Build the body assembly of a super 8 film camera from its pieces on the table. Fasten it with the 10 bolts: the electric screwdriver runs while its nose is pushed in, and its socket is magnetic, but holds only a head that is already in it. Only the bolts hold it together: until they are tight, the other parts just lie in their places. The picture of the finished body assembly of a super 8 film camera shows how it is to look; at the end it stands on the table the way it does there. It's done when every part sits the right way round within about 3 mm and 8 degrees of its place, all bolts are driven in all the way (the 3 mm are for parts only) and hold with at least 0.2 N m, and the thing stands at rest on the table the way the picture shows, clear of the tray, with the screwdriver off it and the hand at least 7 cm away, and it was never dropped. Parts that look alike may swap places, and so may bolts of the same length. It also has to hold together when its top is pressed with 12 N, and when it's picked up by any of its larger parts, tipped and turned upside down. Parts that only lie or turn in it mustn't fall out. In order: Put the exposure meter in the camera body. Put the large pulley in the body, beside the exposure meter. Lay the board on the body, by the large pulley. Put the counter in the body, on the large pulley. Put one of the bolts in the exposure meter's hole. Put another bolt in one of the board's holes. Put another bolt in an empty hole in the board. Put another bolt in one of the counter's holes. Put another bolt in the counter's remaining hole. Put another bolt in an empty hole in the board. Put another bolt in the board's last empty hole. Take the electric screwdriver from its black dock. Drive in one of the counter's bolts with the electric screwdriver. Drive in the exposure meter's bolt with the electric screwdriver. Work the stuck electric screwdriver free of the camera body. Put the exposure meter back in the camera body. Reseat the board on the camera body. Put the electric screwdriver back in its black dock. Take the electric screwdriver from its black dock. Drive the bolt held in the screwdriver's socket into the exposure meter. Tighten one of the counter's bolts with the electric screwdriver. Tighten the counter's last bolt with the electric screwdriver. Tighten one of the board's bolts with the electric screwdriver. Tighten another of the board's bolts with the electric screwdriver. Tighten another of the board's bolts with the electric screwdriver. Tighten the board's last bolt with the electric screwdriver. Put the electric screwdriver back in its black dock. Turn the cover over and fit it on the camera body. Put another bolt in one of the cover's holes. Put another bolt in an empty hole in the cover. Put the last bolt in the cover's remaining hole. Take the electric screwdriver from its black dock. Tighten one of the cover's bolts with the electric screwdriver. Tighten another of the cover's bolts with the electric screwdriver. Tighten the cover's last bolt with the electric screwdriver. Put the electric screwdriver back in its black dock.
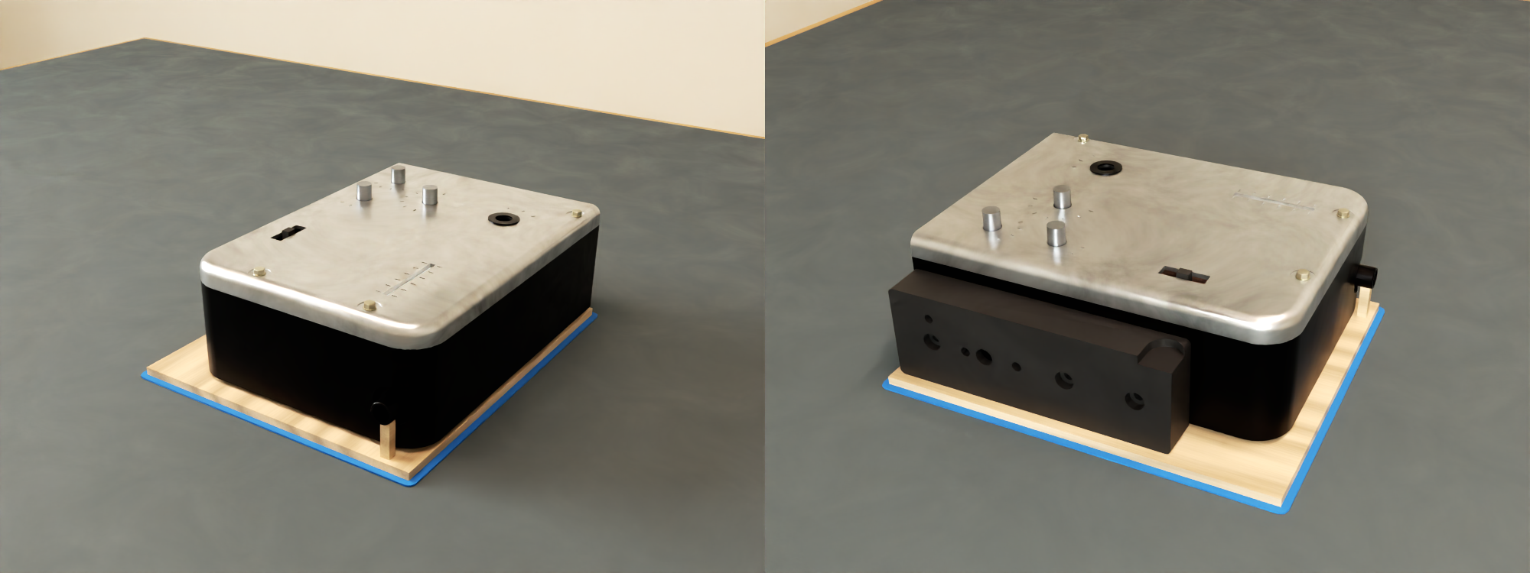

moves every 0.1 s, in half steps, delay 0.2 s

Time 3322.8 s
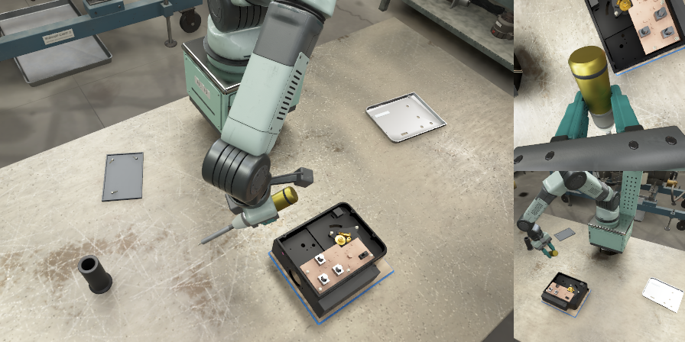C553 R514659344529592528532519407033e524552385

R435478460503526482500
R432476462500526481500
R430476463500528481500
R431476468500526481500
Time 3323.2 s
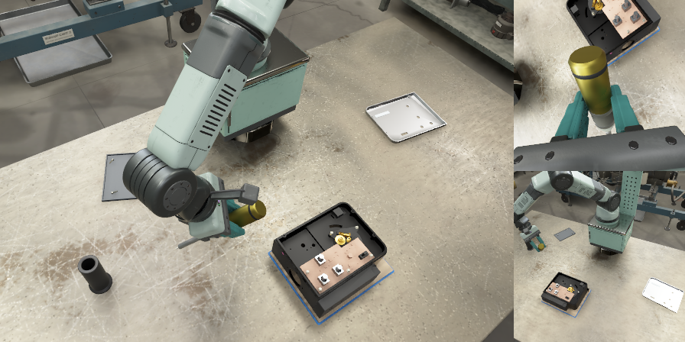C553 R499655334546585523516518403033e509557378

R427476470497526480500
R427476473496528482500
R429474476494528483500
R428474479493526481500
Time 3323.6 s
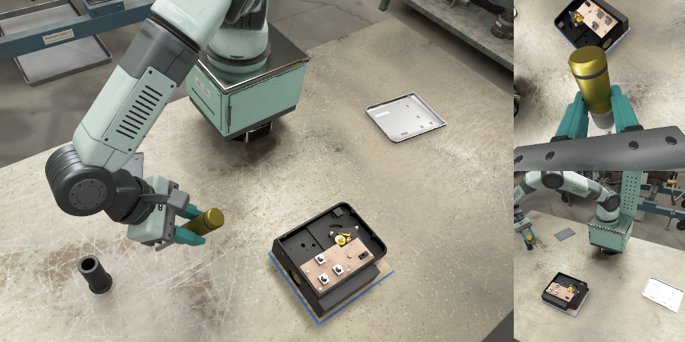C553 R484650327562577511498516401033e494561374

R428474483493526481500
R428474486491528482500
R427472489488530481500
R429472492488530481500
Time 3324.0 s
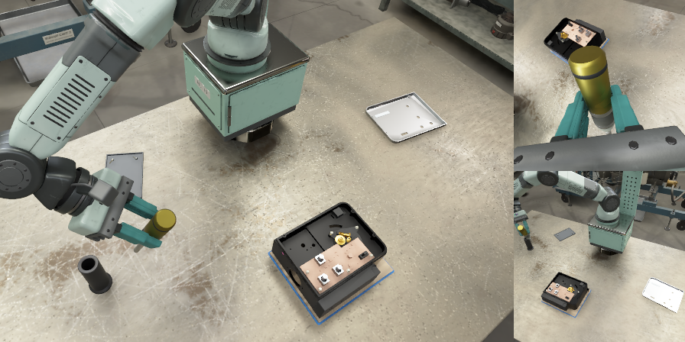C553 R468644323573568494480512403033e479563375

R429472495487528482500e451508516
R431474498485528483500
R430474501482528483500
R434472503482530483500
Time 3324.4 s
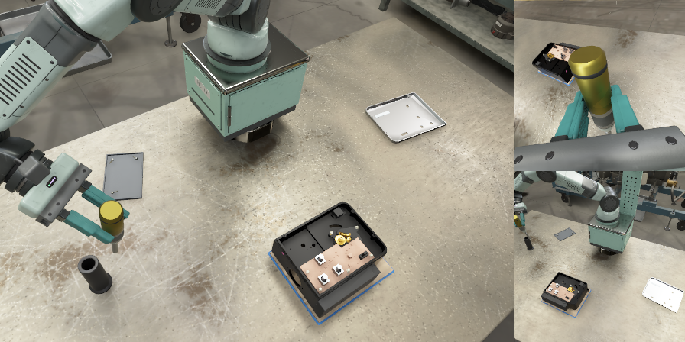C553 R451638322578555469459507409033e464565379

R435472505483530484500
R443474507483526487500
R457482506486520490500
R473492505490514492500
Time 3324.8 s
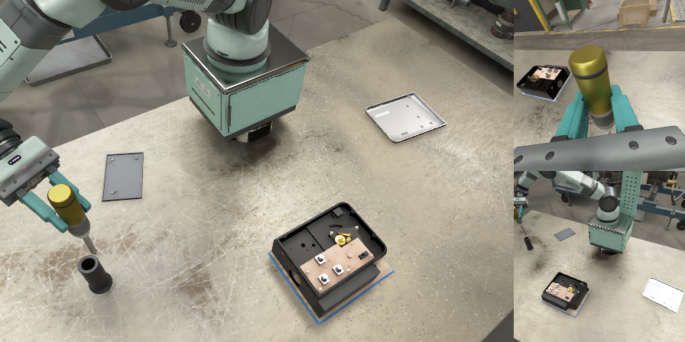C553 R439633322575542448443502418033e457564383

R486502504
R494512501
R498516501
R498516501
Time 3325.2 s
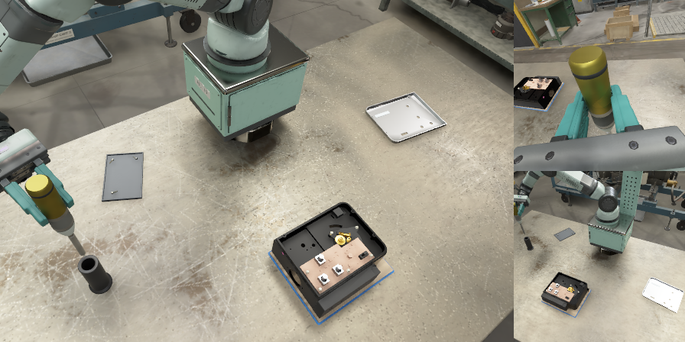C553 R434632323572535440436500423033e452565386

R500512500
hold
R500502500
hold
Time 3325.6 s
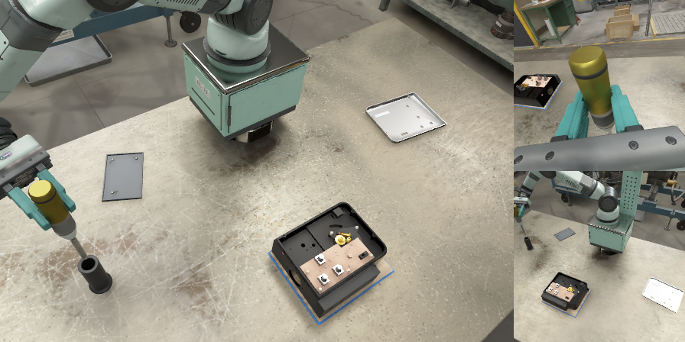C553 R433636323572535440436500423033e451567386

hold
R500498500499502498500
hold
hold
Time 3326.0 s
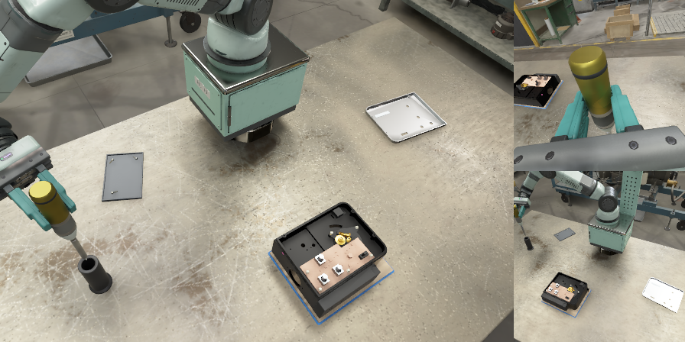C553 R434636323572535440436500423033e451567386

hold
hold
hold
hold
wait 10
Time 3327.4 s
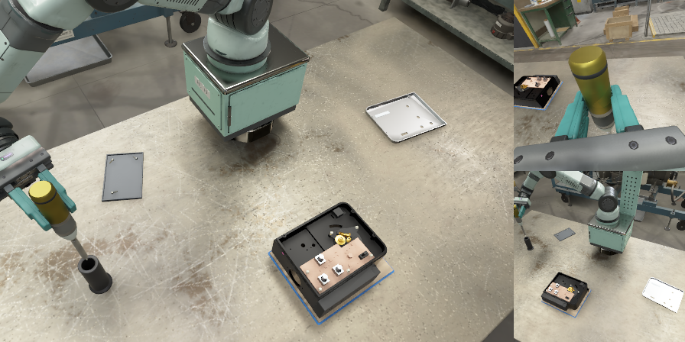C553 R434636323572534439435500424033e451567386

hold
hold
hold
hold
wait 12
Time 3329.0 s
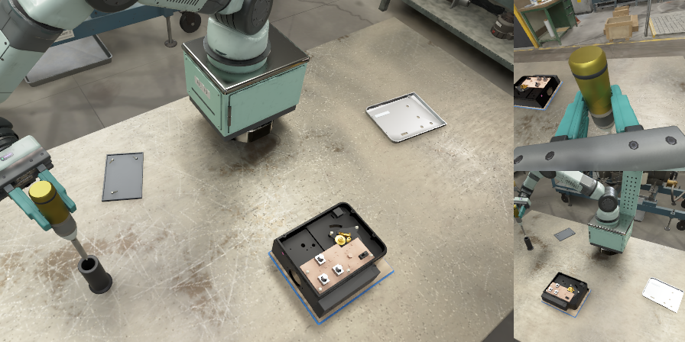C553 R434636323572534439435500424033e451567386

hold
hold
hold
hold
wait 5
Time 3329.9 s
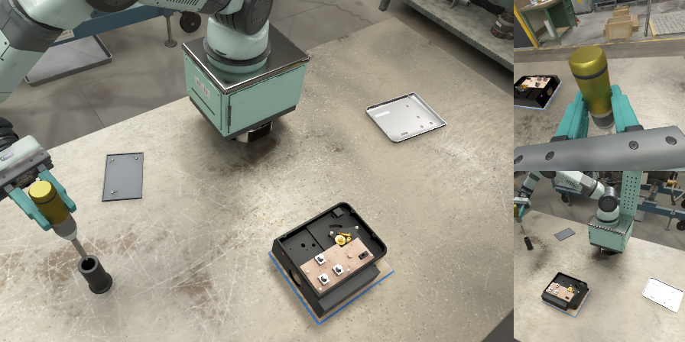C553 R434636323572534439435500424033e451567386

hold
hold
hold
hold
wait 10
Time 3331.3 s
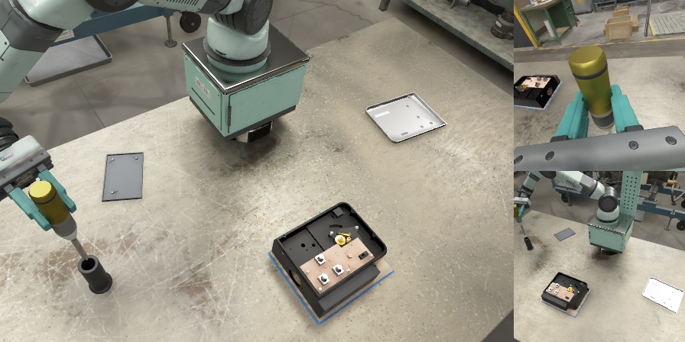C553 R434636323572534439435500424033e451567386

hold
hold
hold
hold
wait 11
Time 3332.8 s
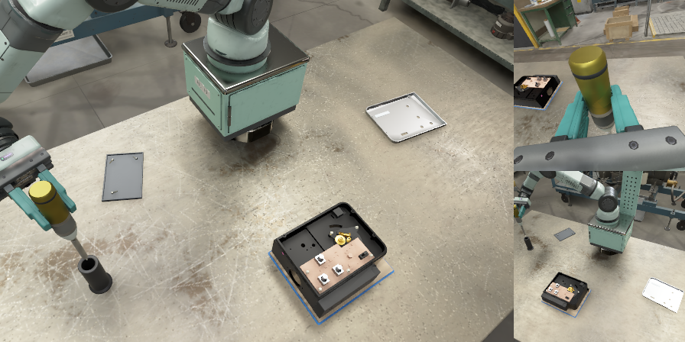C553 R434636323572534439435500424033e451567386

hold
hold
hold
hold
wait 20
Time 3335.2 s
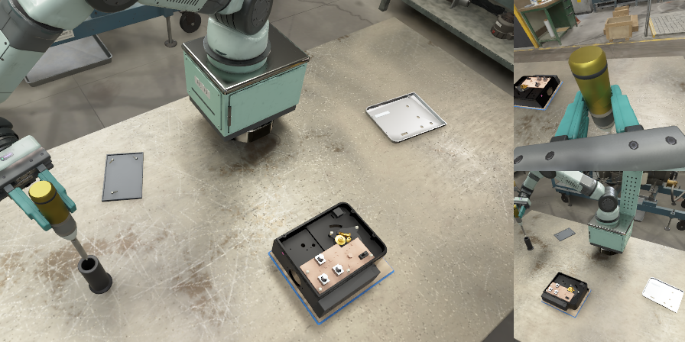C553 R434636323572534439435500424033e451567386

hold
hold
hold
hold
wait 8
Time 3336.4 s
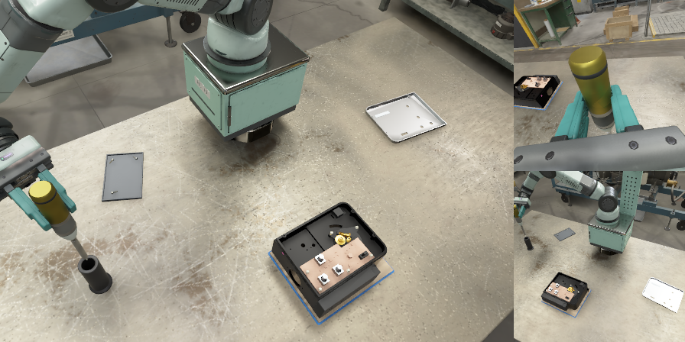C553 R434636323572534439435500424033e451567386

hold
hold
hold
hold
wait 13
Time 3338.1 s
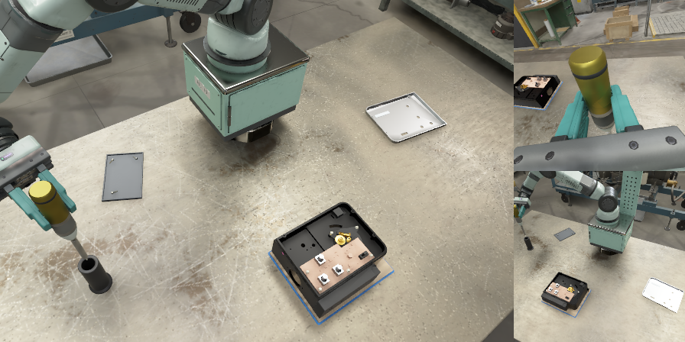C553 R434636323572534439435500424033e451567386

hold
hold
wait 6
R497500499
R494504499
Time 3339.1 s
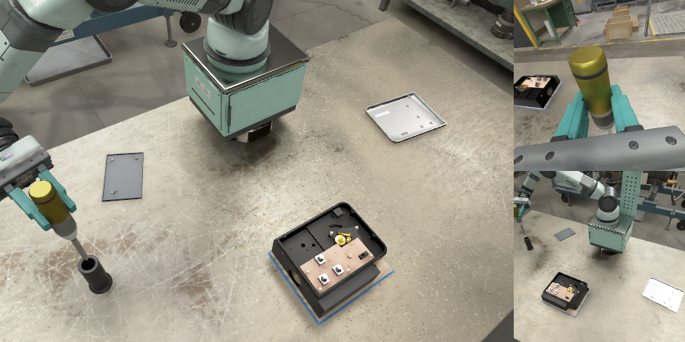C553 R434636323572534439435500424033e451567386

R497510499
R500512500
R500514500
R500516500
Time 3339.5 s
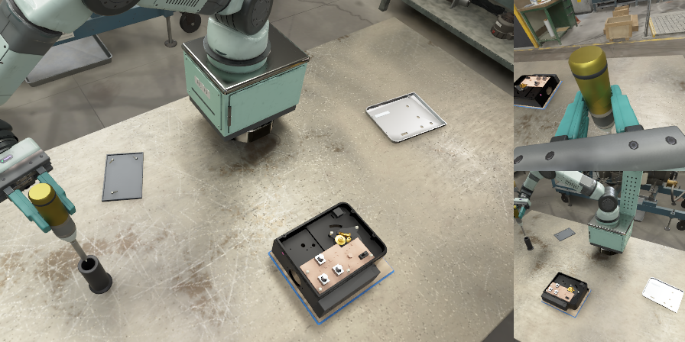C553 R433638323572534439435500424033e451568385

R500518500
R500514500
R500506500
hold
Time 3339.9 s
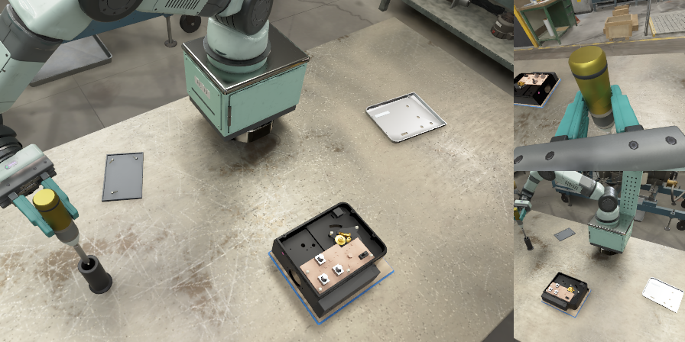C553 R433641323572534439435500424033e450570385

hold
hold
Re483492518
hold
R498502501
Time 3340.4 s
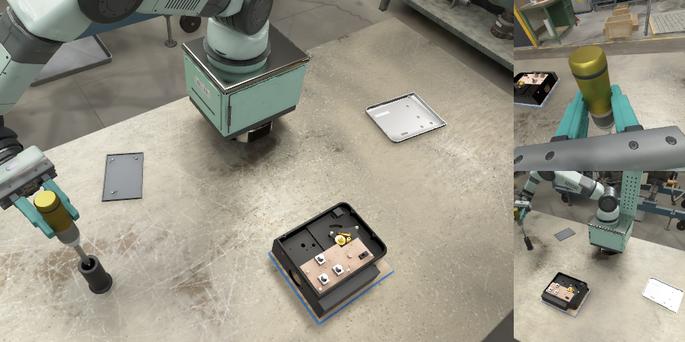C553 R433642323572534439435500424033e449571384

R500506500
R498508501
R498510501
R500510500
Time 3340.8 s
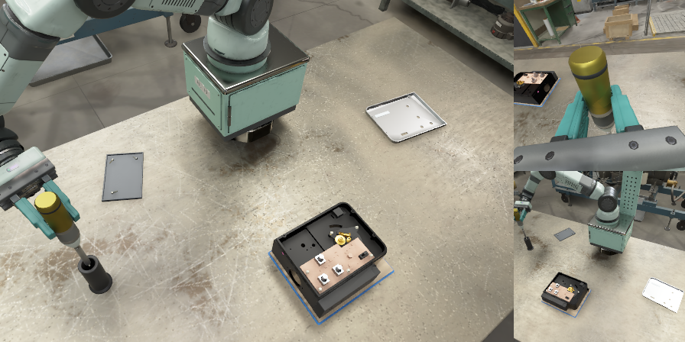C553 R433643323572534439435500424033e447570387

R500508500
R500508500
R500510500
R500510500
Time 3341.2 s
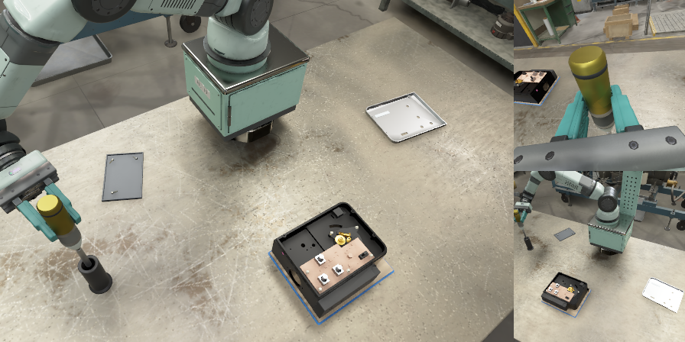C553 R433645323572534439435500424033e447571386

R500510500
R500508500
R500508500
R500508500
